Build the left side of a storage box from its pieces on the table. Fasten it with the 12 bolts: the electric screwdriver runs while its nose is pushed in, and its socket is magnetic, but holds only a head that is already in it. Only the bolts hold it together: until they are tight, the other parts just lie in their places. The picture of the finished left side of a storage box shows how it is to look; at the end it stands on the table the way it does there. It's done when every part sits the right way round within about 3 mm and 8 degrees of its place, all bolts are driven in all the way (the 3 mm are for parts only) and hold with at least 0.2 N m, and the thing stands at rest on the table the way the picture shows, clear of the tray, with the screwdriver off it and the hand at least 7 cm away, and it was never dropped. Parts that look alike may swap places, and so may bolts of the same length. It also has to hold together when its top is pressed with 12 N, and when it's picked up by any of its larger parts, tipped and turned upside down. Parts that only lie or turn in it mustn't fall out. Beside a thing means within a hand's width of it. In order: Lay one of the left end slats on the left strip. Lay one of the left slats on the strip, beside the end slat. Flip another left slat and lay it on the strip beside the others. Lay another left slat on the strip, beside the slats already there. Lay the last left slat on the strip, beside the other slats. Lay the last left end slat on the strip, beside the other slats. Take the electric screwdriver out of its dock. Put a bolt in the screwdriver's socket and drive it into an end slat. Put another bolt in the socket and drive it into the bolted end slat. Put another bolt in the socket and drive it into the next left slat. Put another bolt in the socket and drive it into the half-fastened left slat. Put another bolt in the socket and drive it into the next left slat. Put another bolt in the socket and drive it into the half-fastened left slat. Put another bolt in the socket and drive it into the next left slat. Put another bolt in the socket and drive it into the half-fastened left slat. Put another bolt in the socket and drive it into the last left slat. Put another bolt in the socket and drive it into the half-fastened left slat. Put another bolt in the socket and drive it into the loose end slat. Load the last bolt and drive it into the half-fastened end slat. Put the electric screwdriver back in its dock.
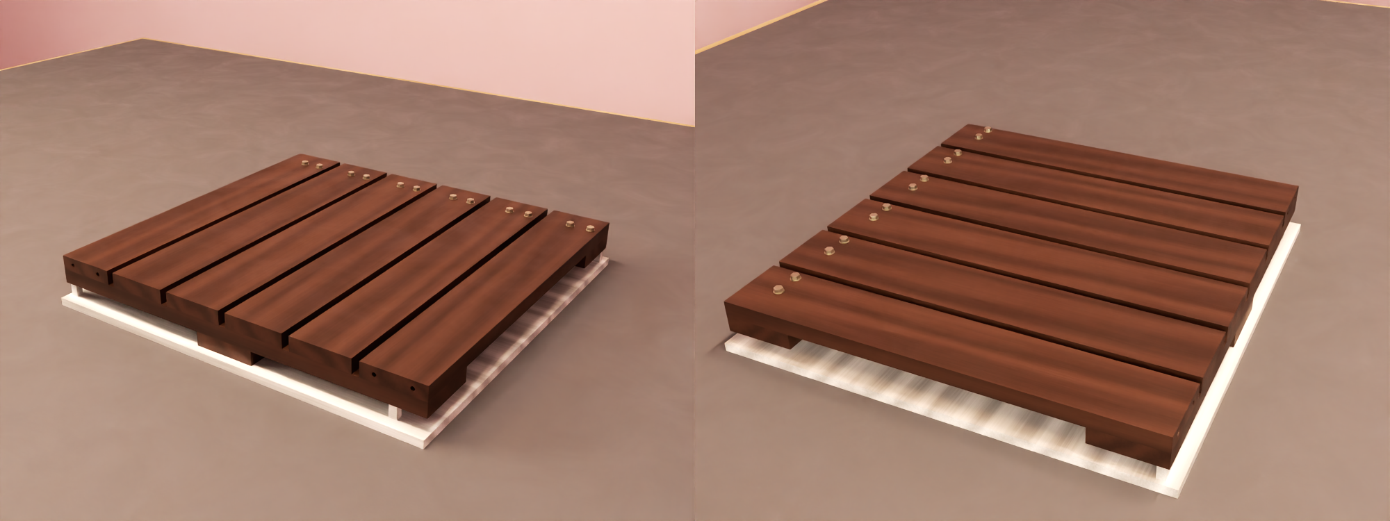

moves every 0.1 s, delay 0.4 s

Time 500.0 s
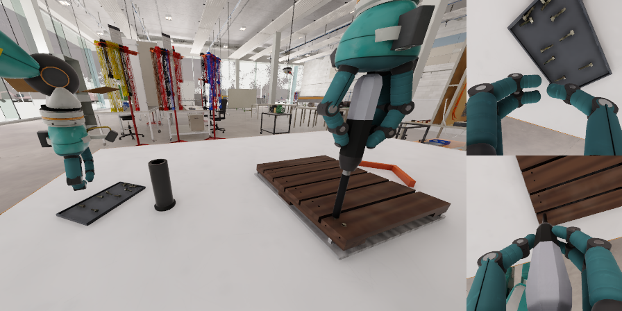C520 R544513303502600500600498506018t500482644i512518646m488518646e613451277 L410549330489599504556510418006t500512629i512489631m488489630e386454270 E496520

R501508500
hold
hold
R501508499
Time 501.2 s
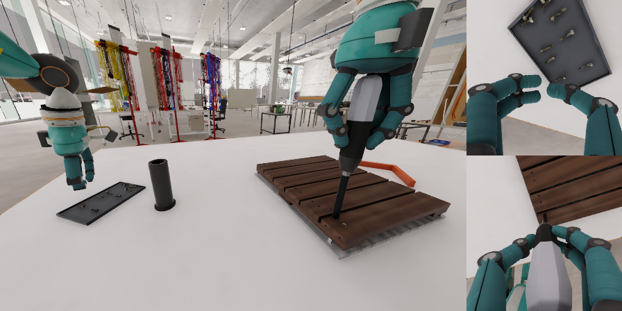C520 R544514303502600500600498506018t500482644i512518646m488518645e613452277 L410549330489599504556510418006t500512629i512489631m488489630e386454270 E496520

hold
hold
hold
R501510500
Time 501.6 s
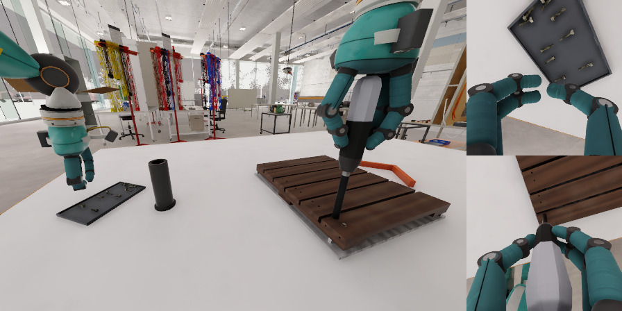C520 R544514303502600500600498506018t500482644i512518646m488518645e613452277 L410549330489599504556510418006t500512629i512489631m488489630e386454270 E496520

hold
hold
R501511499
hold
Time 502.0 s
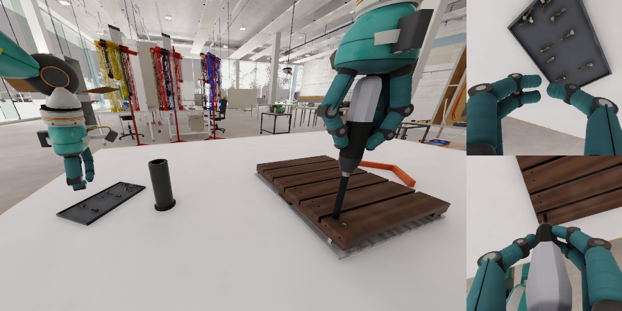C520 R544514303502600500600498506018t500482644i512518646m488518645e613452277 L410549330489599504556510418006t500512629i512489631m488489630e386454270 E496520

hold
hold
hold
R502511499
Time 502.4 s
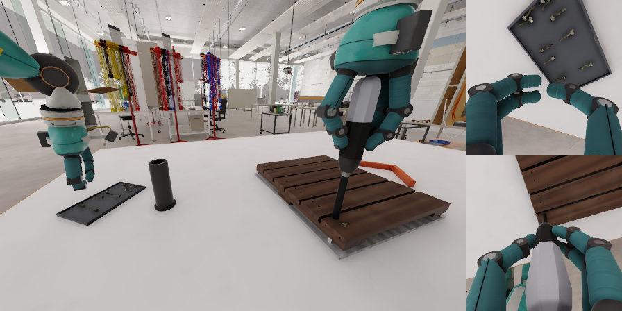C520 R544514303502600500600498506018t500482644i512518646m488518645e613452277 L410549330489599504556510418006t500512629i512489631m488489630e386454270 E496520

hold
hold
R501511500
hold
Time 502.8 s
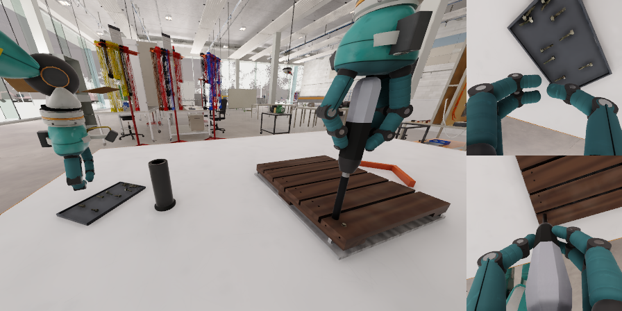C520 R544514303502600500600498506018t500482644i512518646m488518645e613452277 L410549330489599504556510418006t500512629i512489631m488489630e386454270 E496520

hold
hold
hold
hold
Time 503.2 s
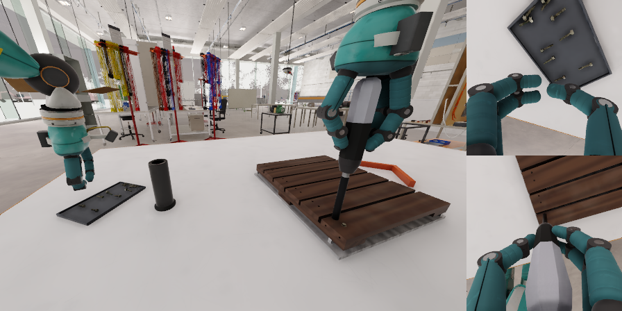C520 R544514303502600500600498506018t500482644i512518646m488518645e613452277 L410549330489599504556510418006t500512629i512489631m488489630e386454270 E496520

hold
hold
hold
hold
